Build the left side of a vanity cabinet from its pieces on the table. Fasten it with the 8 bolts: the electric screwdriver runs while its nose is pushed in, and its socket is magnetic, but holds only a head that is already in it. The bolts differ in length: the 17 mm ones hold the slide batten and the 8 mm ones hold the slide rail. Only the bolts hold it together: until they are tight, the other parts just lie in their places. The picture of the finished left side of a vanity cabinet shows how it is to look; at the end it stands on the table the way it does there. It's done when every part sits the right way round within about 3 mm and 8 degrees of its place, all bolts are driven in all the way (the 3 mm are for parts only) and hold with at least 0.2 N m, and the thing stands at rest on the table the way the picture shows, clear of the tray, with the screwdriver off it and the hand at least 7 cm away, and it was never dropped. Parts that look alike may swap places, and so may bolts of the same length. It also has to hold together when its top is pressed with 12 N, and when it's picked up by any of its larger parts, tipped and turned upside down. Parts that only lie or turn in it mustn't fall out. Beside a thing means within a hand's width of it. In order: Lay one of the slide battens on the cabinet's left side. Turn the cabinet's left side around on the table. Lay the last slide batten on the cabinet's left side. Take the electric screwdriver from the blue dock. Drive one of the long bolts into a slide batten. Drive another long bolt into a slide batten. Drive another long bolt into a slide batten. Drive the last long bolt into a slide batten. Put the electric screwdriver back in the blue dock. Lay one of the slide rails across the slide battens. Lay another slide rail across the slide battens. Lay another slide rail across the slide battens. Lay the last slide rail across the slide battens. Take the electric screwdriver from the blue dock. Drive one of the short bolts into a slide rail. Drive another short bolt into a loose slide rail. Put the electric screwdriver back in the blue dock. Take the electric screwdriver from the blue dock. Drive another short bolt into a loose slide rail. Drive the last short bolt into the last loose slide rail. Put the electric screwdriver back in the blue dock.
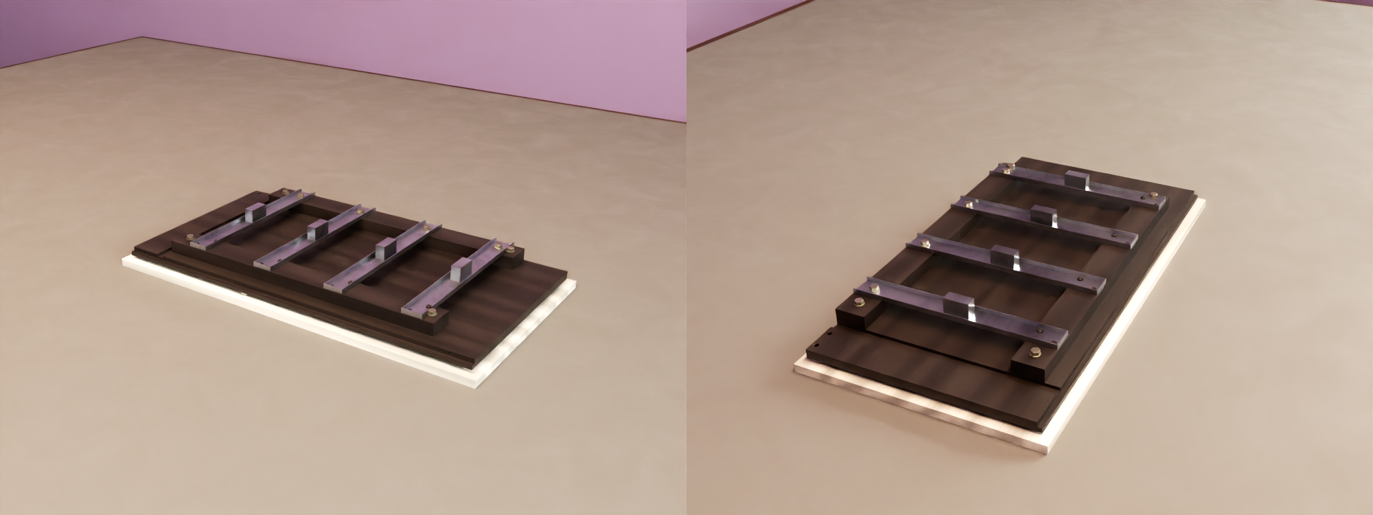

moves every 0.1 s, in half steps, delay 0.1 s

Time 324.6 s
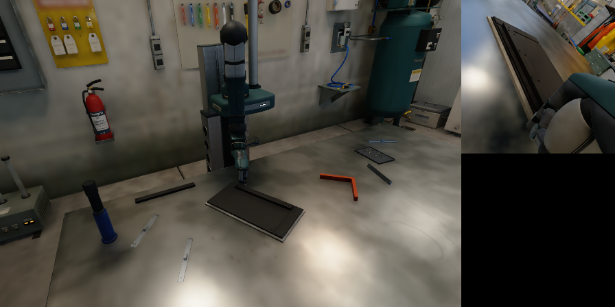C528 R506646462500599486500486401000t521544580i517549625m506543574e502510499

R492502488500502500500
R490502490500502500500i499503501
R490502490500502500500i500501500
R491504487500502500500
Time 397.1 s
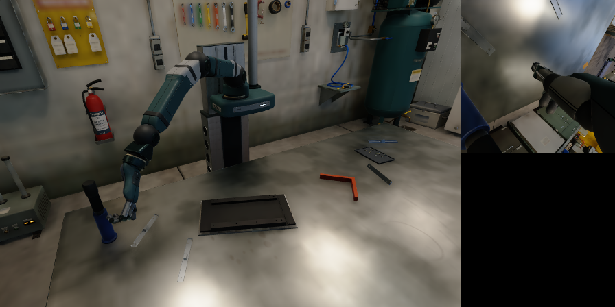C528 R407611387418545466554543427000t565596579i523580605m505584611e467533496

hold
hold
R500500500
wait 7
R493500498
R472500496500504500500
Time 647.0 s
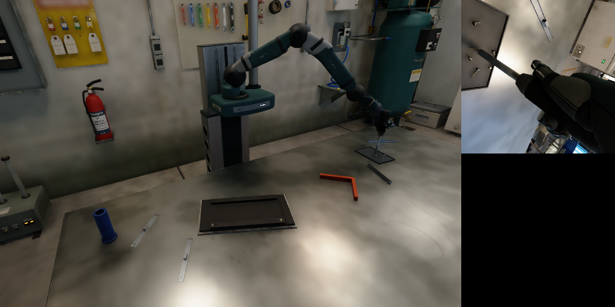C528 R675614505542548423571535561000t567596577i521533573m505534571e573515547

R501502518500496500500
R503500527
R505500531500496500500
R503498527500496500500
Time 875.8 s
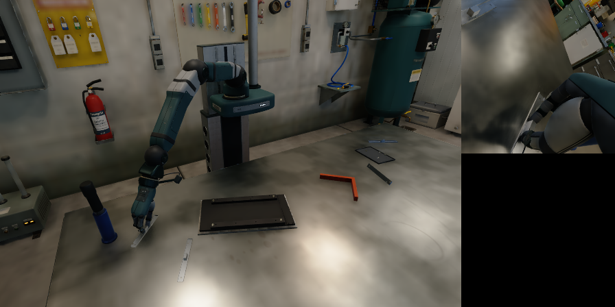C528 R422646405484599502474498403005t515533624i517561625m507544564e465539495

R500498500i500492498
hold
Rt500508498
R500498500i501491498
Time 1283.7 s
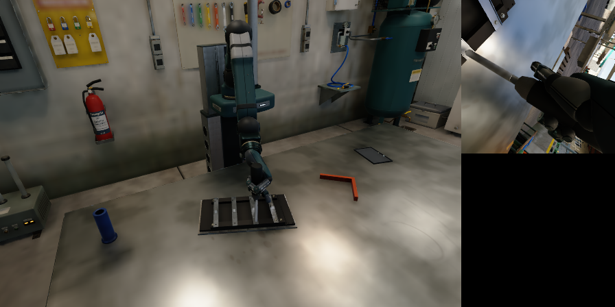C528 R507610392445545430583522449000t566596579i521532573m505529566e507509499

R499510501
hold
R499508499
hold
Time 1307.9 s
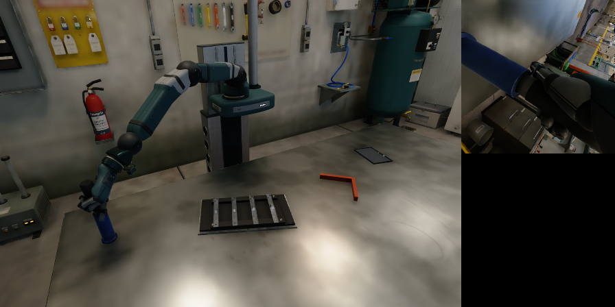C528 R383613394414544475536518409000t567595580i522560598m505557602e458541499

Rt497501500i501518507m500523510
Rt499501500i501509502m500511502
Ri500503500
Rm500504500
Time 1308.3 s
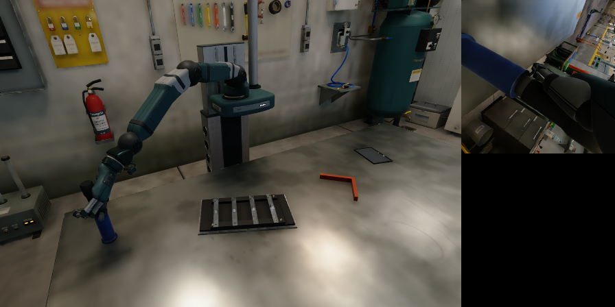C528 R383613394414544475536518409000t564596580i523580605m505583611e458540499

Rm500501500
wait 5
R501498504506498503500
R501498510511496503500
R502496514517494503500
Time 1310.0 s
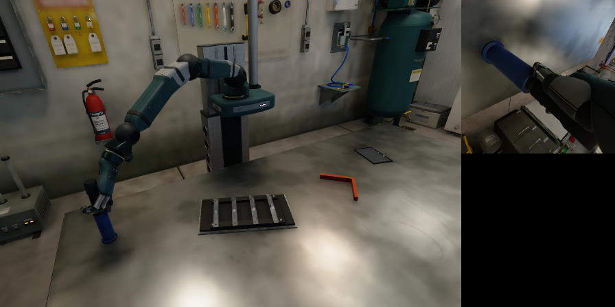C528 R384611399414545476544542420000t565595579i522583605m505584611e458535500

Rt501498502i502496499
Rt500499502
Rt499500501i501497499m500485492
Rt498501500
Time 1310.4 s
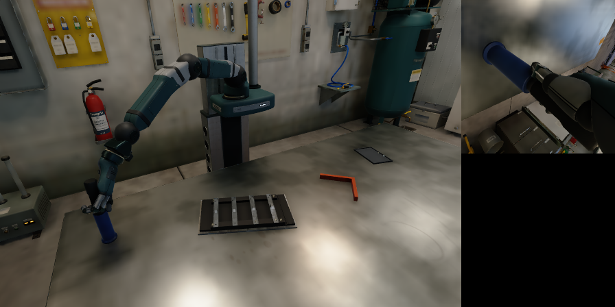C528 R384611400414545477544542421000t566595580i523582605m505584611e458535500

R499504501m500486492
R499504499m500488490
R499502496m500490490
R497502494m500491489
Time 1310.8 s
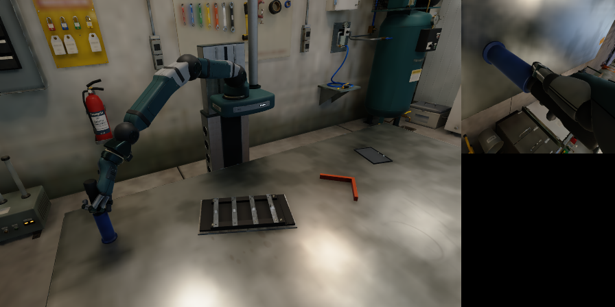C528 R384611399414546477544542421000t566595579i523582605m505564598e458536500

R497502491m500493489
R496502490i500495496m500497495
R495500491i500493495
R495498491499500501500i500492495m500498497
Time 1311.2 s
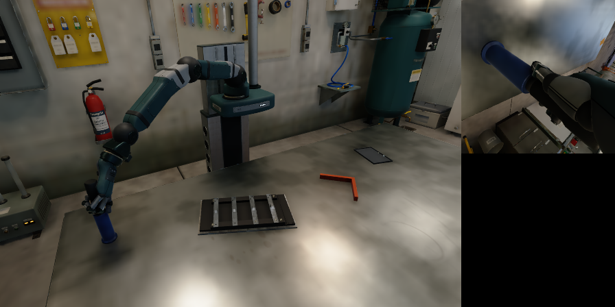C528 R384612398414546476545543421000t567595578i523577602m505557589e458538499

R495498491i500492496m500497495
R493498490i499491495m500497494
R493496493i499491494m500497494
R493496496i500492494m500497494
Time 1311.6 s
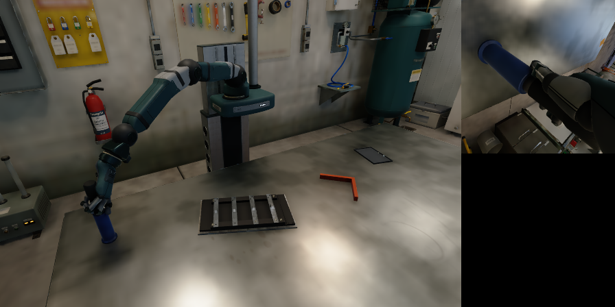C528 R384612396414546476545543422000t568595578i522570598m505554586e458540499

Ri500494495m500497494
Ri500494495m500497494
Ri500494495m500498494
Rm500498494
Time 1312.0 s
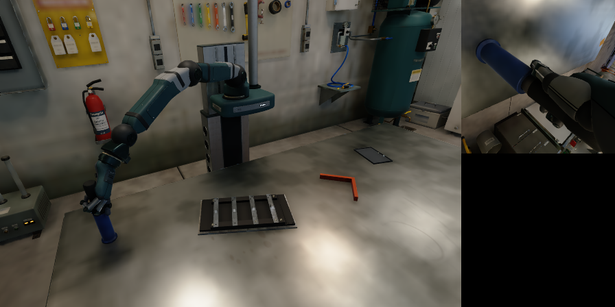C528 R384612395414546476545543422000t568595577i522563595m505549583e458540498

Ri500495495m500498494
Ri500495495m500498494
R494490500i500495495m500498493
R496472501i500495495m500498493
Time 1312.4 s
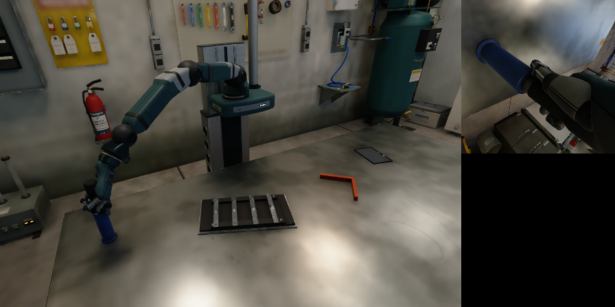C528 R384612395414546476545543422000t568595577i523560593m505546581e458540499

R494452503i500495495
R496442504i499495495m500498493
R500442500i499496494
R503442497i500496494m500499493
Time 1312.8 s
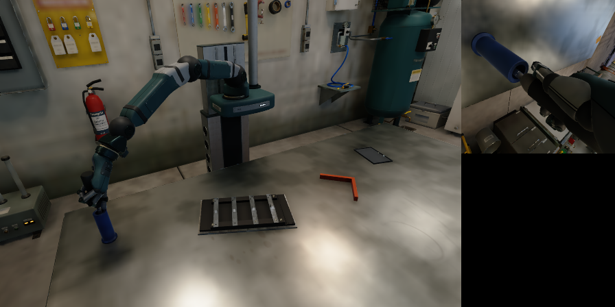C528 R383602396414545476544542421000t565596579i521555590m505543578e459534500

R502440496i501496494m500499493
R499440496i501496494m500499493
R499440496i500496494m500499493
R499440496i500496494m500499493
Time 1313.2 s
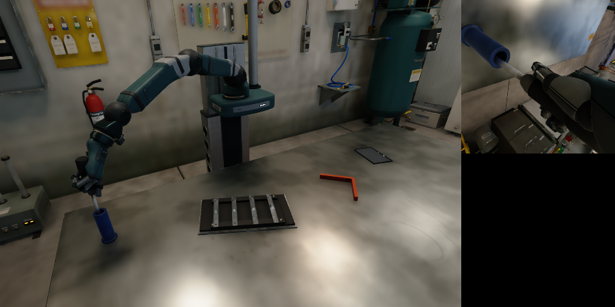C528 R383590395414545476545542421000t565596578i522552588m506541576e459530501

R497440497m500500493
R499448499i500496494m500500492
R500456500
R501474499i500497494m499500492
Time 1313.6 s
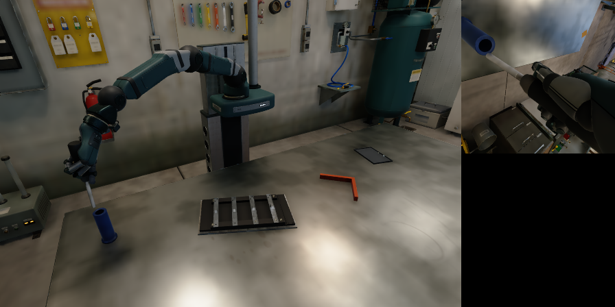C528 R382580395414545476545542421000t565596578i522550587m506539575e460527502

Ri500497494
Ri500497494
Ri500497494m500500492
Ri500497494
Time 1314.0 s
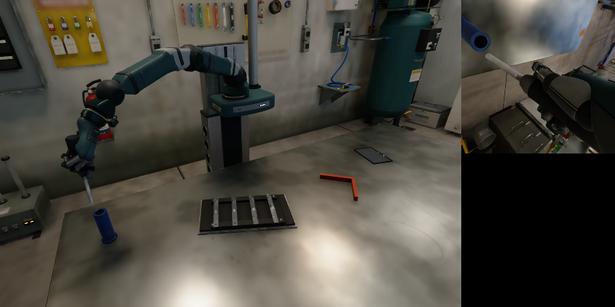C528 R382578394414545476544542421000t565596578i522548586m505538574e460527502

Ri500497494
R503498500i500497494m500501492
Ri500497493
Rm499501492
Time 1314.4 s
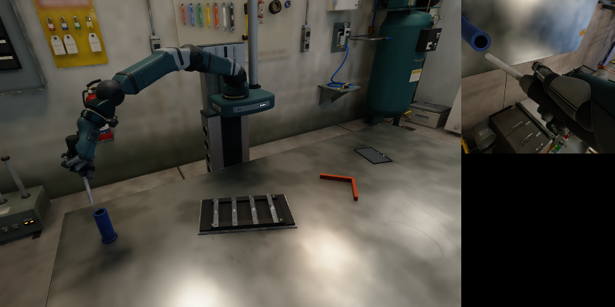C528 R382578395414545476544542421000t565596578i522546584m506537573e460527502

Ri500497493
R503498500501500499500m499501492
hold
Ri500497493m500501492
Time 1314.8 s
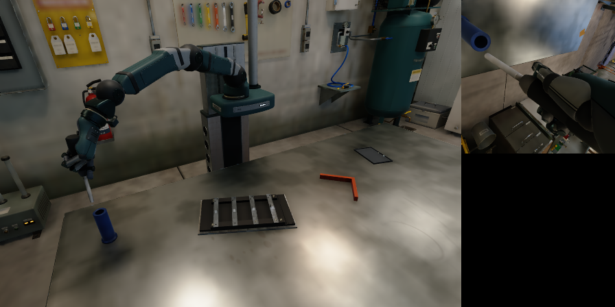C528 R382578395414545476545543421000t565596578i522545584m506537573e460527502

hold
hold
Rm499501491
hold
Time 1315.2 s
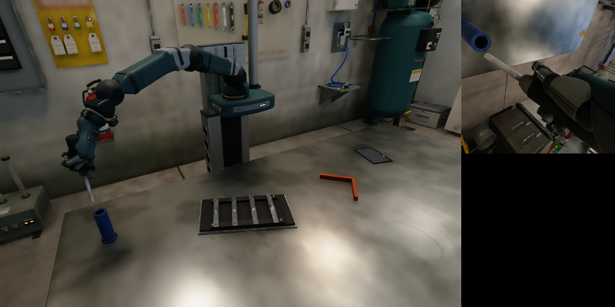C528 R382578395414545476545543421000t565596578i522544583m506536572e460527502

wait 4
Ri500497493
hold
hold
hold
Ri500498493
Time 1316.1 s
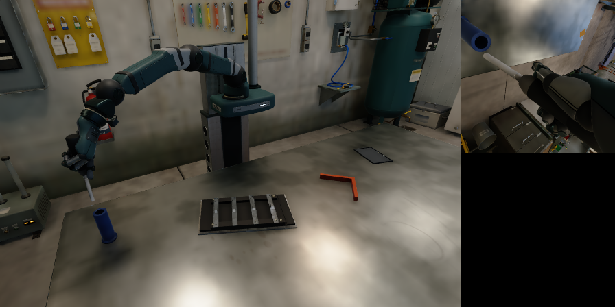C528 R382578395414545476545543421000t565596578i521543582m506536572e460527502

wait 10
Ri500498493
hold
hold
hold
R513500493499498499500
R533500483499496499500
R560502471500492497500
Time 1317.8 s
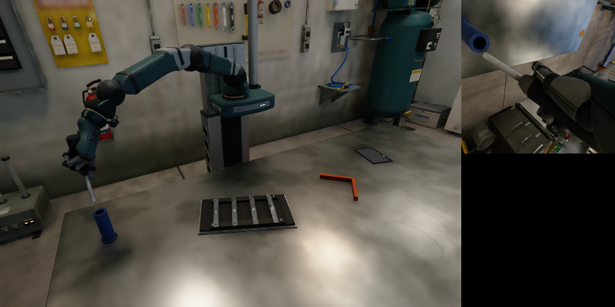C528 R385578393415545475546542422000t565596578i521543582m506536572e461526502

R585504465501488499500
R599506460501486499500i500498493
R605506457499484499500
R606508458499484499500
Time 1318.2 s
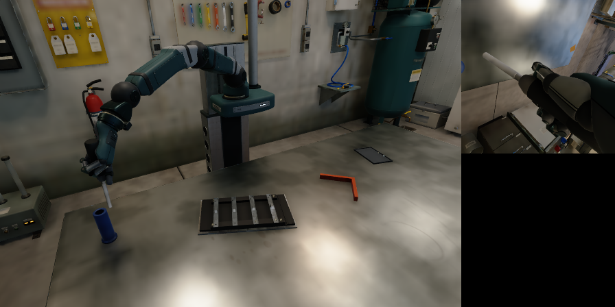C528 R404579384417546467553542426000t565596578i521542582m506536572e468523499

R609510464501484499500i500498493
R610506469501484499500
R611500470500486497500
R611500470500486497500i500498493
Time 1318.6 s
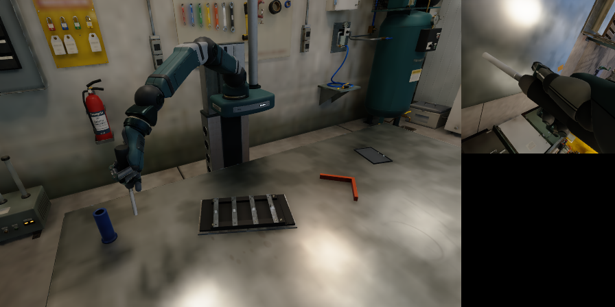C528 R428581376422546457562542433000t565596578i521541581m505536572e477520497

R611502470500484497500
R611504470501484499500
R613502471501484499500
R614502476500484497500i500498493
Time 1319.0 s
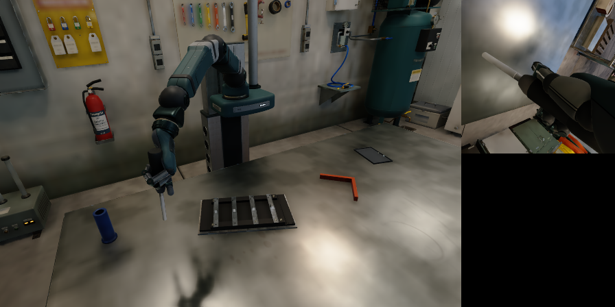C528 R448582370427546450568542440000t565596578i521541581m505536572e485520495

R615502480500484497500
R614504487501484499500
R612508494501484499500m500502491
R613508498500484497500i500498493
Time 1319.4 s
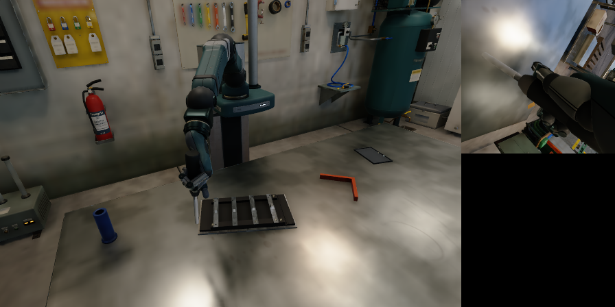C528 R474584367434547441575542449000t565596578i521541580m506535572e494518494

R615508503500484497500
R615504503501484499500
R617506506501484499500i500498493
R619506510501484499500
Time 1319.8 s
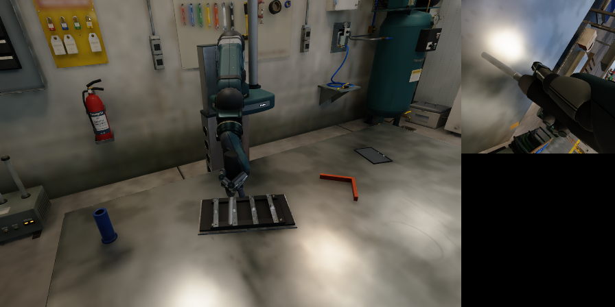C528 R494585367440547435580541456000t565596578i521540580m506535572e502517495

R615504515501484499500m499502491
R614504517501484499500
R611510517501484499500i500498493
R610510521501484499500
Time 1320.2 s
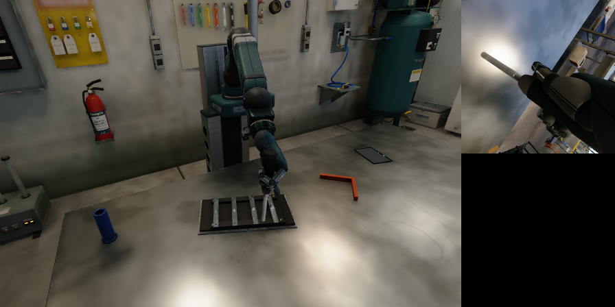C528 R520587370449548428585542467000t565596578i521540580m505535571e511515496

R608508528501484499500
R608504534500484497500i500498493m500502491
R609506535501484499500
R609506535501484499500
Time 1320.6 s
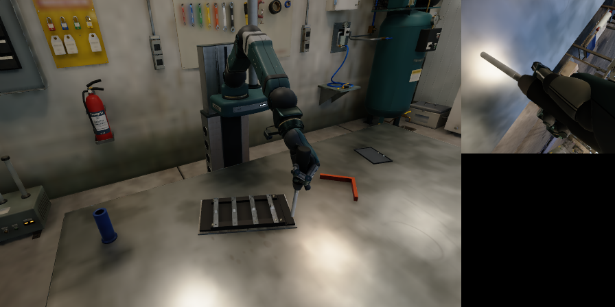C528 R543589376458548423588541477000t565596579i521539579m506535571e519513499

R609504538501484499500i500498493
R609504541501484499500
R607504542501484499500
R605506545501484499500i500499492
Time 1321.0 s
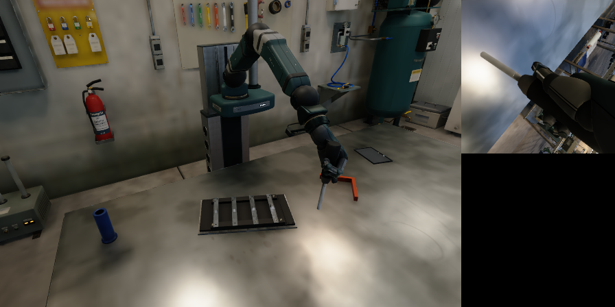C528 R565590384467548419590541487000t565596579i521539579m506535571e527512502

R603506552501484499500
R601506559501484499500
R600506560501484499500
R600508560501484499500
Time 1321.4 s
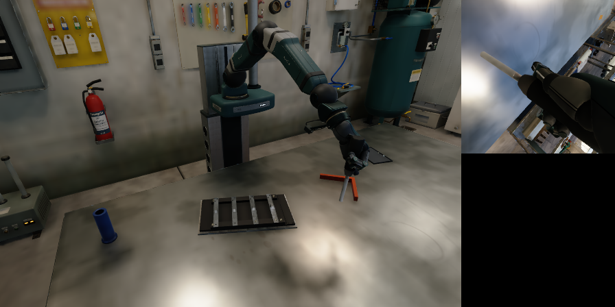C528 R585592395477549416591540498000t565596579i521539579m506535571e535511506

R598510561501484499500
R594508566503484500500
R591506574503482500500
R588506577501482499500
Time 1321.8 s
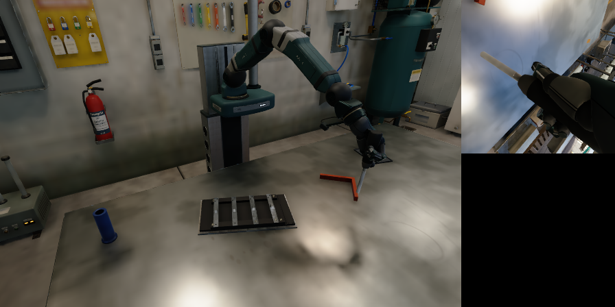C528 R602593406485549414591541508000t565596579i521539579m506535571e542510511

R588506577501484499500
R586508575503484500500
R582508576503484500500
R579510579501484499500
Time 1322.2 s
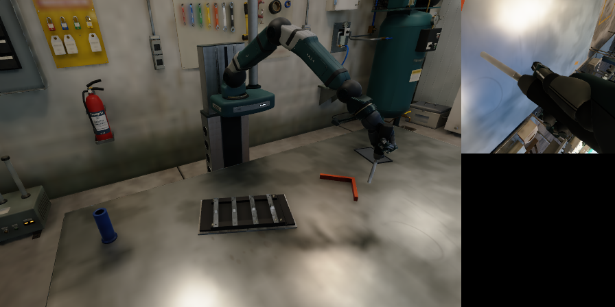C528 R620595421496550414590540519000t565596579i521539579m506535571e548509517

R578506583501482499500
R578506586501482499500
R576506585503482500500
R572508586503484500500
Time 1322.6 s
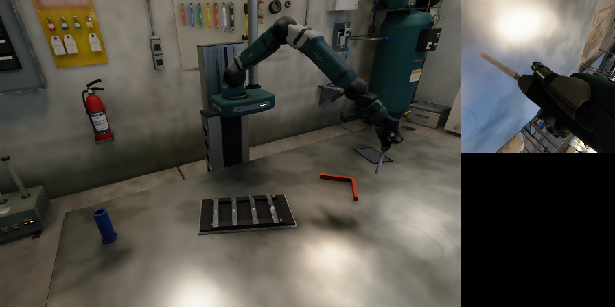C528 R636597438506550414587540529000t565596578i521539579m506535571e554509523

R567508593503482500500
R562506598501482499500i500499493
R560502597501482499500
R557504597503482500500
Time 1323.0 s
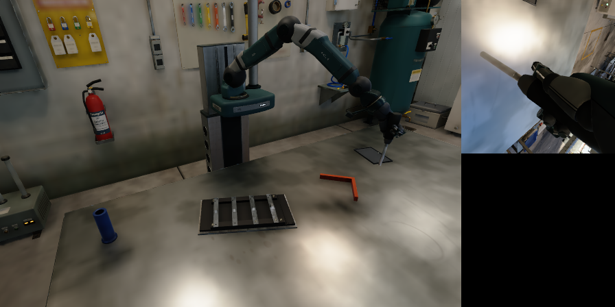C528 R651599459518550415582540541000t565596578i521539579m506535571e559508530

R556506601503482500500
R550506604503482500500
R547502606503482500500
R543502608503482500500
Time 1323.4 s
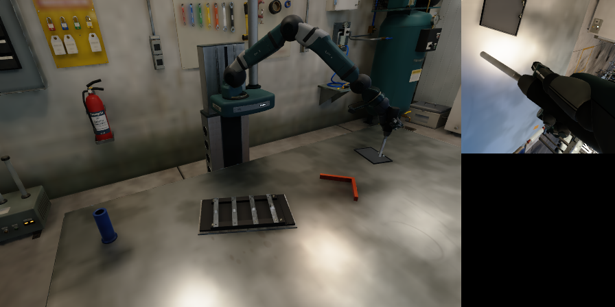C528 R660600477527551418577540550000t565596578i521539579m506535571e563507538

R539508612503482500500
R534512610503482500500
R532510607501482499500
R526518599501484499500
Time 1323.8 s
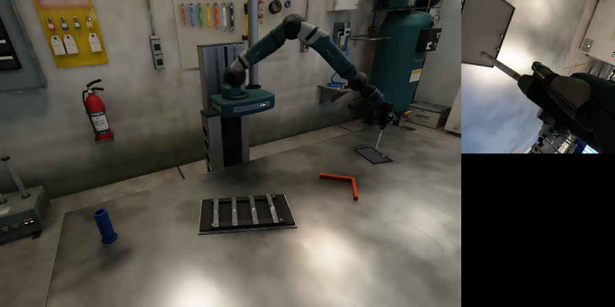C528 R669602502538551423569539560000t565596578i521539579m506535571e566506546

R521530587501486501500
R515542563501490501500
R506544533
R500534511
